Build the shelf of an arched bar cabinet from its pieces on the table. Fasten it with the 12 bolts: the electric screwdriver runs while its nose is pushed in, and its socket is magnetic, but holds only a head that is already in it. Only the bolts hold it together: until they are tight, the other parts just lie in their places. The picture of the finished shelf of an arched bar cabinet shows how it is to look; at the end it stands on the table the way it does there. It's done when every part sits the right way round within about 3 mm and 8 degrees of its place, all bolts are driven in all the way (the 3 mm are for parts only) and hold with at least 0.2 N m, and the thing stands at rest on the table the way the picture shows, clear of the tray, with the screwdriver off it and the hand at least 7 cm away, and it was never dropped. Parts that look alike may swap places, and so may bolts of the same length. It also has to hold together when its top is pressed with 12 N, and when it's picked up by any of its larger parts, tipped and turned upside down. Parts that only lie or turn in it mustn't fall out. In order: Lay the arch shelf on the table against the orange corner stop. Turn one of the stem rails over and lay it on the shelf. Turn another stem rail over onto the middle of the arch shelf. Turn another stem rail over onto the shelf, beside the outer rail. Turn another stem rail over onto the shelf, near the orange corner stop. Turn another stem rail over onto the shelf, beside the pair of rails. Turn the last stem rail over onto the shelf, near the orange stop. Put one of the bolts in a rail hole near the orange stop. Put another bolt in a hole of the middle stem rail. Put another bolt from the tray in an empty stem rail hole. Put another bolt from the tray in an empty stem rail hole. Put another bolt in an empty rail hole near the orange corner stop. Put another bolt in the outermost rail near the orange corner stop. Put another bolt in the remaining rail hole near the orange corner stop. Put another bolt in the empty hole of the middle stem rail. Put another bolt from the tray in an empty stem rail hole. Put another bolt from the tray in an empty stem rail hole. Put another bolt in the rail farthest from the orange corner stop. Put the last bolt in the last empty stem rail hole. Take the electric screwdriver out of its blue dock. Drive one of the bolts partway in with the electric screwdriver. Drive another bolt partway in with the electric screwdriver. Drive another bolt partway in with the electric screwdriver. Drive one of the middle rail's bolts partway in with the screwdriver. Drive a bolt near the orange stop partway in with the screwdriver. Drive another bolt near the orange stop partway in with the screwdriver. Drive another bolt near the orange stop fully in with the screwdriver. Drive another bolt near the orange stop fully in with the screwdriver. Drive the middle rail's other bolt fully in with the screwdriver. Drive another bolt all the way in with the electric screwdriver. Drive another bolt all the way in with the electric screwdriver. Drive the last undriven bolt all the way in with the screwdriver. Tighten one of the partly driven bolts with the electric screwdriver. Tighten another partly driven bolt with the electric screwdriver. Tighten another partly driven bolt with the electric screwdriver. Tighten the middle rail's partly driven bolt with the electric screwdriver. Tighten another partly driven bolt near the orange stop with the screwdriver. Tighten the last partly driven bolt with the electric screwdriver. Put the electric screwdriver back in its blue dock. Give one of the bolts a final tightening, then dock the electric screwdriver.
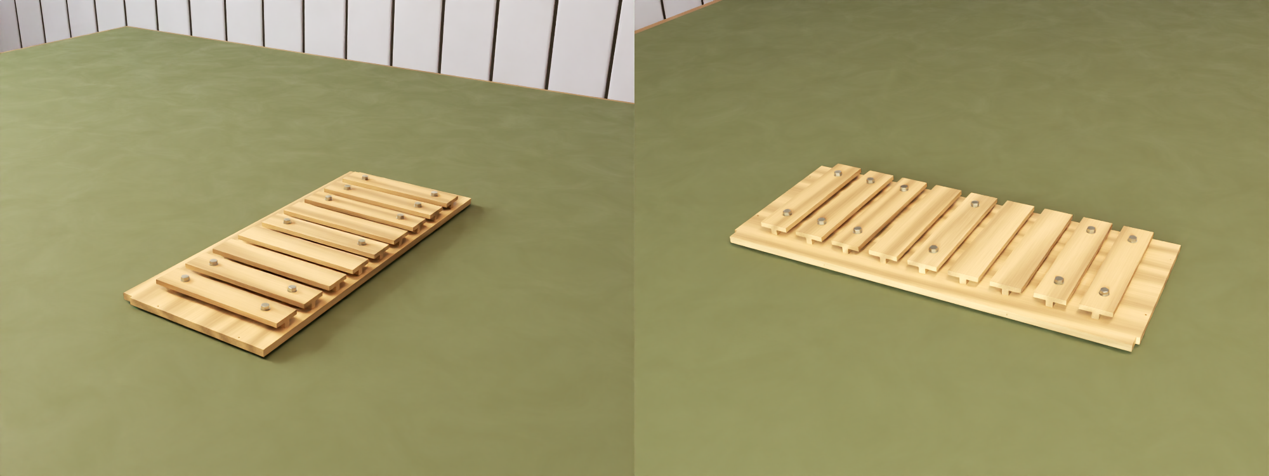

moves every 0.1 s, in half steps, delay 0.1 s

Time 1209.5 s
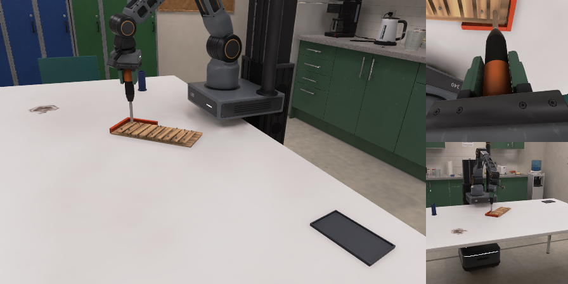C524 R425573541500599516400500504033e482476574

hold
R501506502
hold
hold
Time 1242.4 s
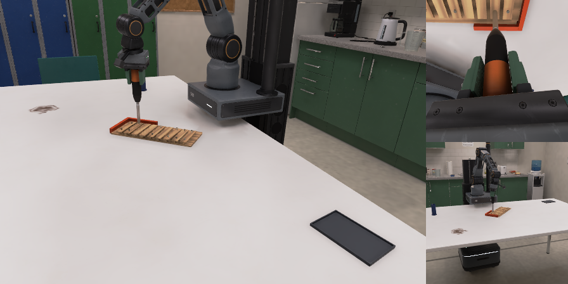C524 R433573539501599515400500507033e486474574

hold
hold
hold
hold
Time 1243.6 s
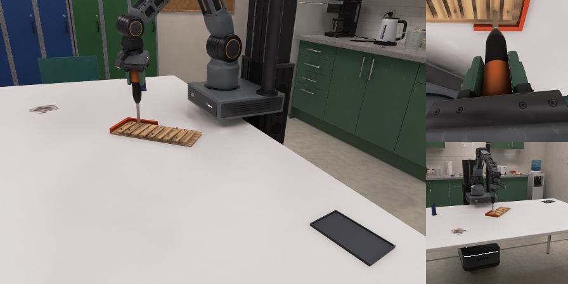C524 R433573539501599515400500507033e486474574

hold
hold
hold
hold
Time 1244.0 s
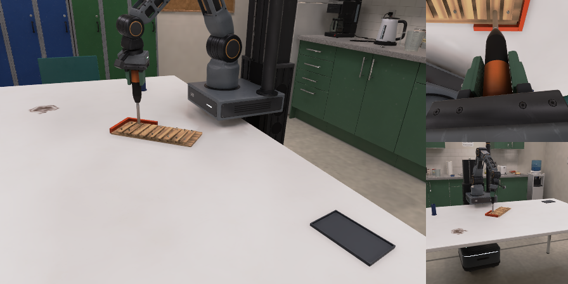C524 R433573539501599515400500507033e486474574

hold
hold
hold
hold
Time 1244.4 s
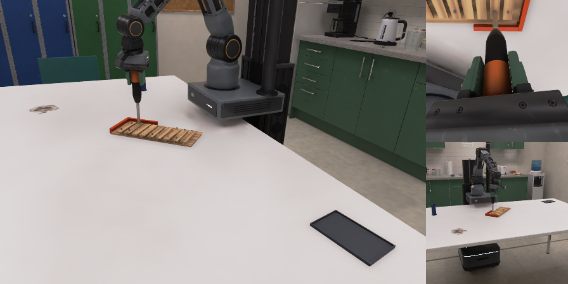C524 R433573539501599515400500507033e486474574

hold
hold
hold
hold
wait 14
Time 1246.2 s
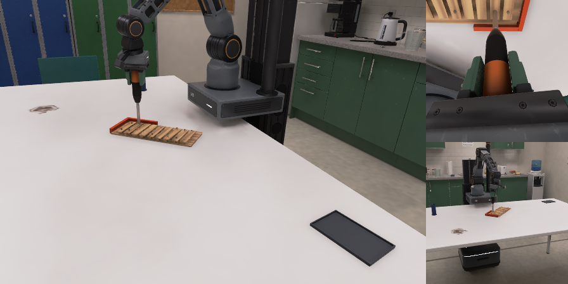C524 R433573539501599515400500507033e486474574

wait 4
R500506500
hold
R500508500
hold
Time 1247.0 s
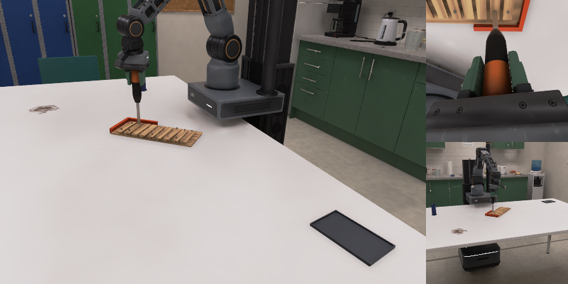C524 R433573539501599515400500507033e486474574

hold
R500508500
hold
R501508502
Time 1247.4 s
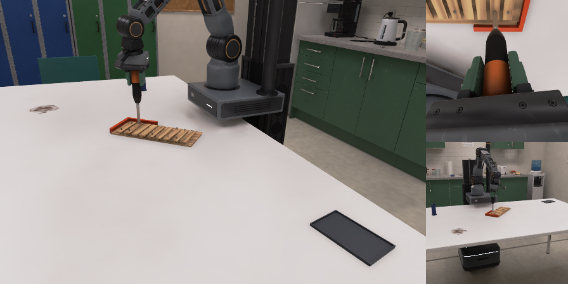C524 R433574539501599515400500507033e486475574

R501508502
hold
R500510500
hold
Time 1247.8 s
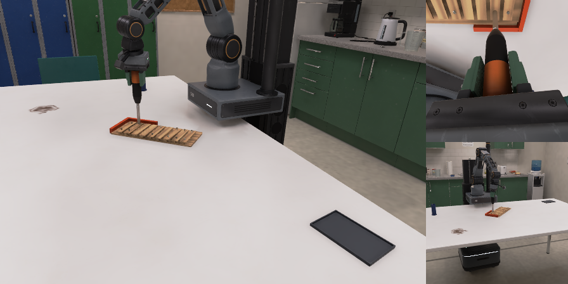C524 R433574539501599515400500507033e486475574

hold
hold
R500510500
hold
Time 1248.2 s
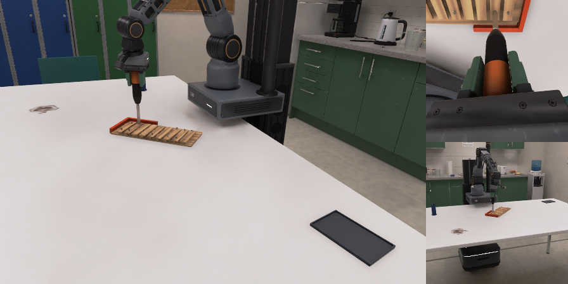C524 R433574539501599515400500507033e485475574

hold
hold
hold
hold
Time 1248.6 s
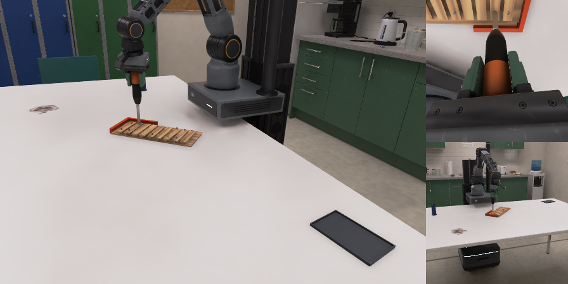C524 R433574539501599515400500507033e485475574

hold
R501508502
hold
hold
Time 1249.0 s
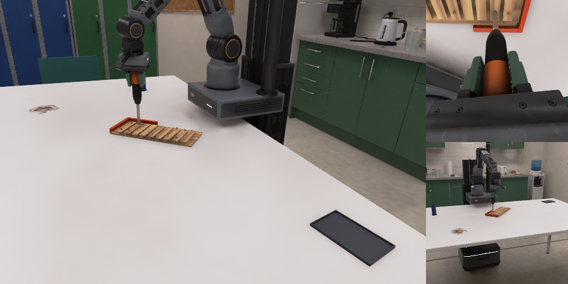C524 R433574539501599515400500507033e485475574

hold
hold
hold
hold
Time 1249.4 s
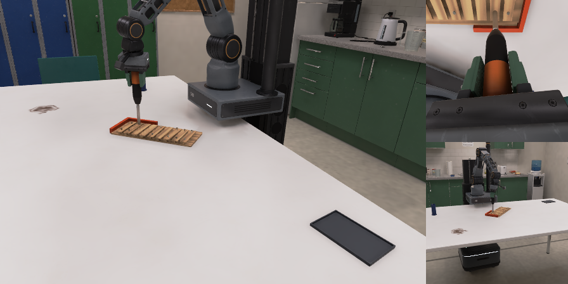C524 R433574539501599515400500507033e485475574

hold
hold
hold
hold
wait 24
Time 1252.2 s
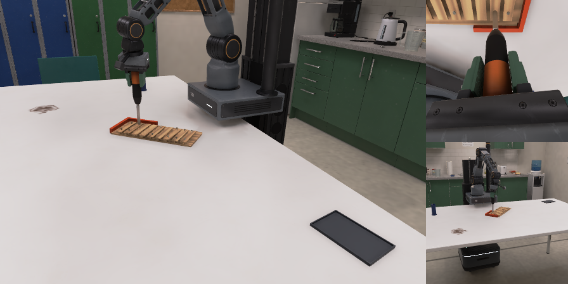C524 R433574539501599515400500507033e485475574

hold
hold
hold
hold
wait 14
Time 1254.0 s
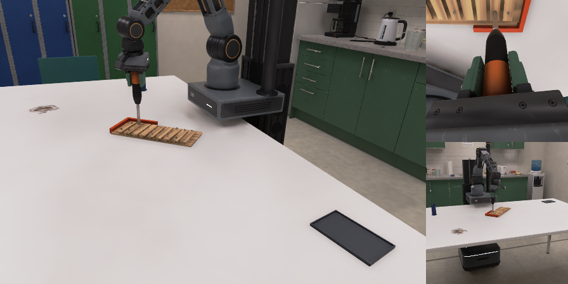C524 R433574539501599515400500507033e485475574

hold
hold
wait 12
R498506501
R498500501
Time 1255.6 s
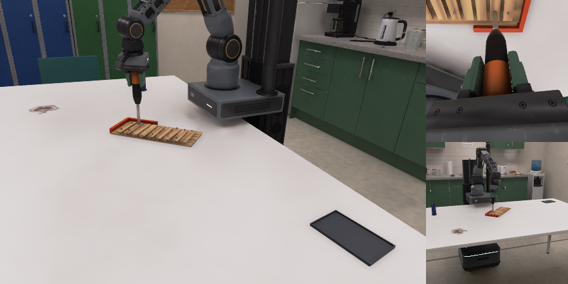C524 R432574539501599515400500507033e485475574

R501498502501500502500
R506500500500500506500
R513502500501500510500
R516502499502500514500
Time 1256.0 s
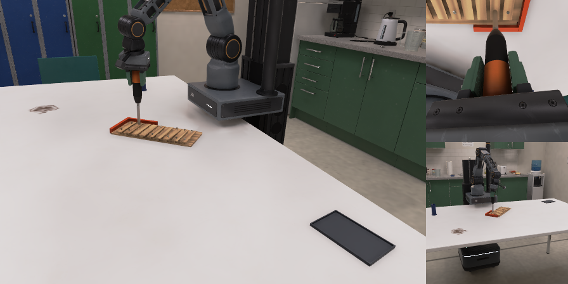C524 R434574539497599515400496507033e487474575

R521502500503500516500
R523504499501500516500
R525506499501500518500
R527506498501500518500
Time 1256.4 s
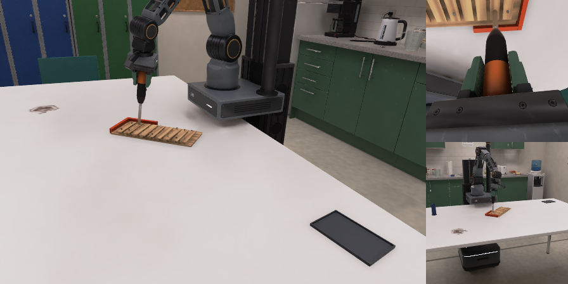C524 R439574539484597516402483507033e493471577

R525506499501500516500
R523508499503500516500
R523508499503502516500
R523508499503502516500
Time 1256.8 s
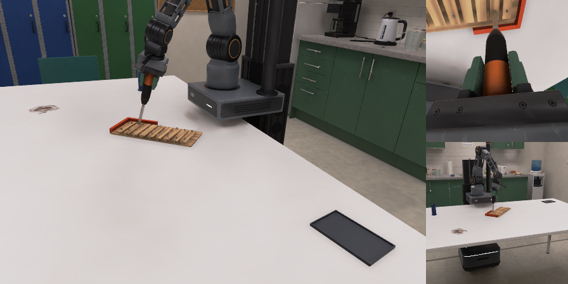C524 R444575538471594517405469507033e498470578

R521508500502500514500
R519508500502500512500
R516508499501500510500
R513506500500500508500
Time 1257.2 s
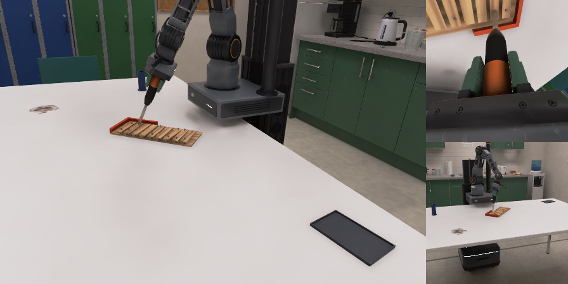C524 R449577538460590518409458507033e500470577

R511504501502500506500
R506500500501500504500
R504496501
R502488501
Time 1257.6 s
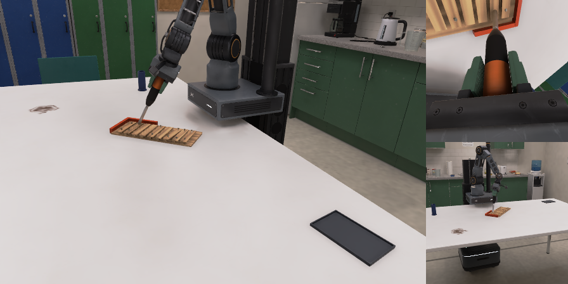C524 R450577538457588518411455506033e501470577

R500484500
R500486500
R500488500
R501480498499502498500
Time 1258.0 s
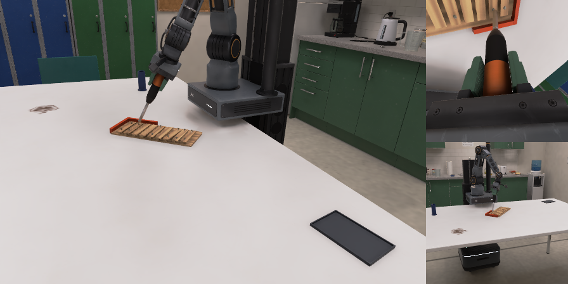C524 R450574538457589518411456506033e502469579

R503474495499504496500
R504474493497506490500
R507478489497508482500
R508480485496510474500
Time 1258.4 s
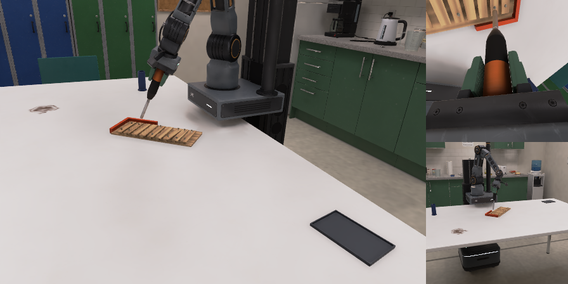C524 R451569537466592518408463511033e504468582

R509484483495514470500
R509488483494516468500
R510490484494514468500
R509494487494512473500
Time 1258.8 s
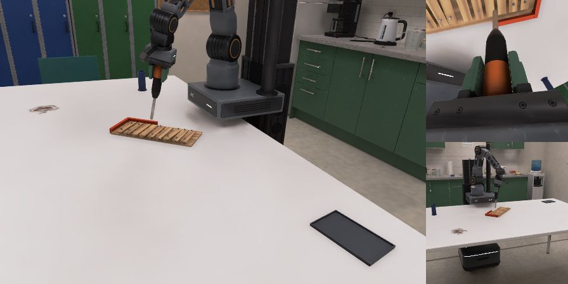C524 R454566533491598517403487522033e500469580

R505496490495510478500
R504498493497506484500
R503498497498504492500
R502498499499502496500
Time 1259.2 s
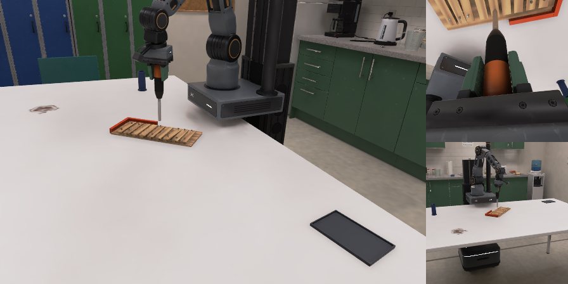C524 R455566531503599514404499528033e498470578

R500498500
hold
hold
hold
hold
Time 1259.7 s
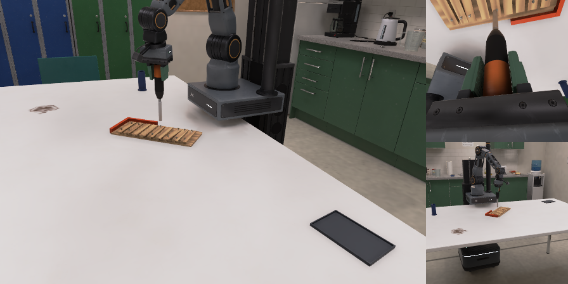C524 R455566531504599514404500528033e498470578

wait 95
R497500503
R495504504499500498500
R493506504499500496500
R493506504499500496500
R494506506499500496500
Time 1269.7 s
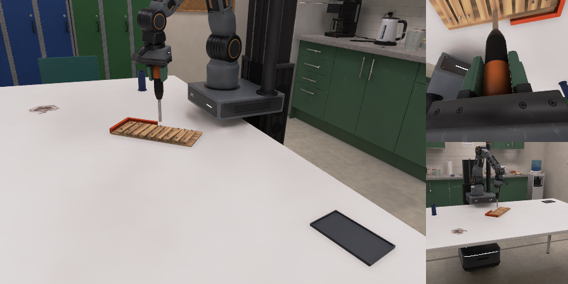C524 R453567532506599514404502528033e496471577

R494506506501500496500
R494506506501500496500
R495504504499500496500
R497506503499500496500
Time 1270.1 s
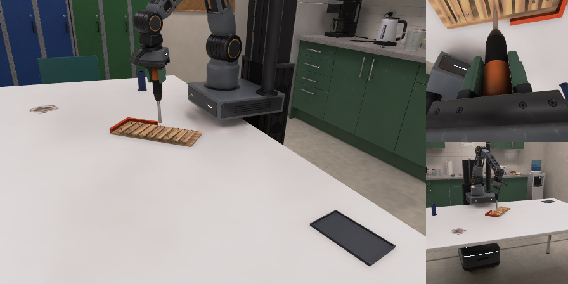C524 R452569533509599514404505528033e495471577

R498508501
R498506501
R500502500
R500502500
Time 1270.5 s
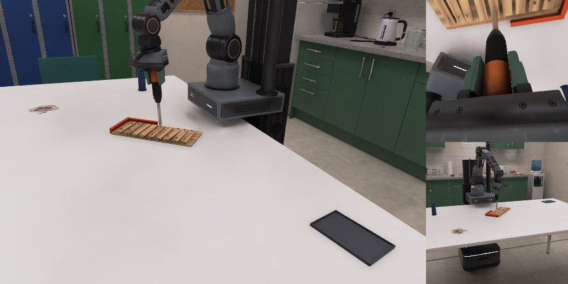C524 R452571533511599513404507527033e494472576

hold
R500500500
hold
R501500502
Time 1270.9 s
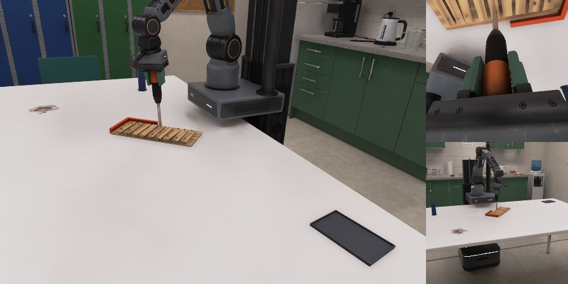C524 R452571533511599513404507527033e493472576

hold
R500500500
hold
R502500499
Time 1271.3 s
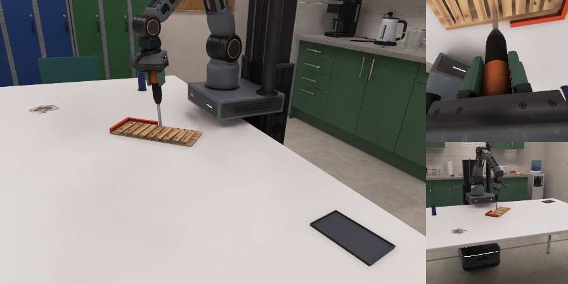C524 R452572533511599514404506528033e493472575

hold
R500500500
hold
R500498500
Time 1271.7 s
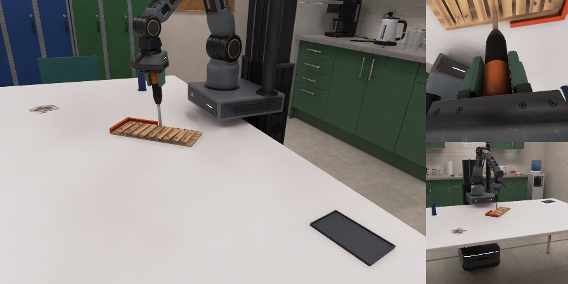C524 R452572533511599514404506527033e493472575

hold
hold
hold
hold
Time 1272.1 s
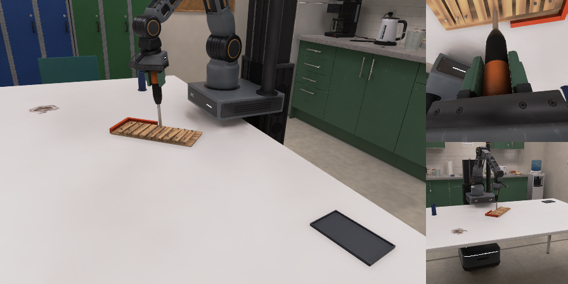C524 R452572533510599514404506527033e493472575

hold
hold
hold
hold
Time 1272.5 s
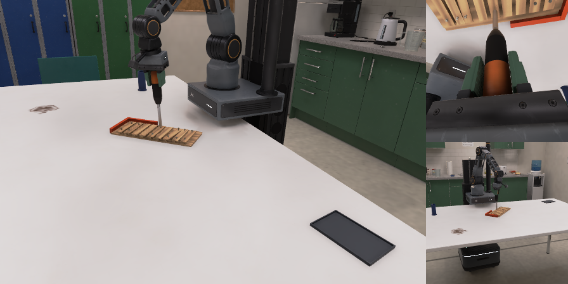C524 R452572533510599514404506527033e493472575

hold
hold
hold
hold
